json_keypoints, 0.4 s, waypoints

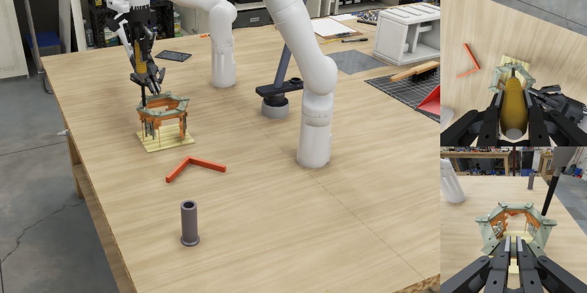R 430 -75 153, -3 91 -41, 100 3 0, 8. L 494 22 317, 1 -1 -100, 29 -96 1, 30. Camera 864 1395 827, -36 -78 -51, -91 42 0
{"right": {"points": [433.1, -184.0, 202.7, 415.7, -75.2, 153.2, 443.7, -74.3, 153.3]}, "left": {"points": [492.8, 23.6, 437.2, 501.3, -1.7, 317.5, 486.6, 46.0, 316.8]}}

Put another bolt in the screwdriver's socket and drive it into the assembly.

{"right": {"points": [433.0, -183.9, 203.0, 415.1, -75.2, 153.3, 444.1, -74.2, 153.4]}, "left": {"points": [492.3, 25.0, 434.7, 496.8, 13.8, 314.9, 490.9, 33.0, 314.6]}}
